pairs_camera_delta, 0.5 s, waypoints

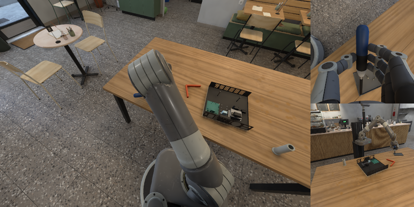R -83 -76 910, -46 45 77, -31 -89 34, 26, tips 0 -26 175, 30 22 177, 0 23 178, -30 24 178. Base. Head 12 56. Camera 788, 0 -56 -83

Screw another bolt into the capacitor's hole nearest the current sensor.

position x=+3 y=-15 z=-13 grip=-15 thumb thumb_x=+0 thumb_y=+24 thumb_z=-10 index index_x=+0 index_y=-11 index_z=-4 middle middle_x=+0 middle_y=-15 middle_z=-6 ring ring_x=+0 ring_y=-14 ring_z=-5 | base forward=+0 left=+0 turn_left=+0.0
